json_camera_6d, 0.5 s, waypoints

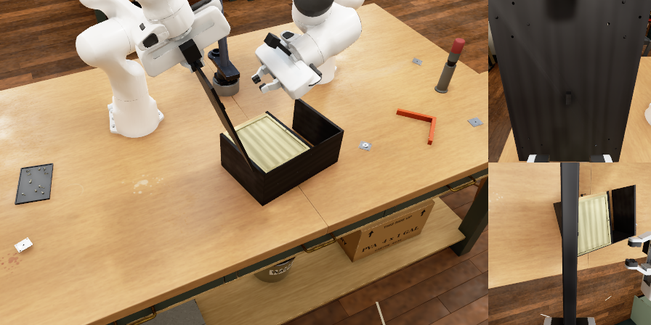R -107 -218 979, 30 56 77, 86 -51 4, 7. L 42 -198 1100, -84 54 0, -42 -64 64, 30. Camera 998, 0 -70 -71
{"right": {"position": [-0.107, -0.218, 0.979], "rotation": [-0.411, -0.651, 0.638, 0.860, -0.509, 0.035], "gripper": 0.007}, "left": {"position": [0.042, -0.198, 1.100], "rotation": [-0.344, -0.538, -0.769, -0.420, -0.644, 0.639], "gripper": 0.030}}

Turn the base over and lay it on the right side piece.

{"right": {"position": [-0.101, -0.220, 0.983], "rotation": [-0.425, -0.641, 0.639, 0.841, -0.540, 0.018], "gripper": 0.000}, "left": {"position": [0.022, -0.185, 1.099], "rotation": [-0.338, -0.545, -0.767, -0.422, -0.641, 0.641], "gripper": 0.030}}
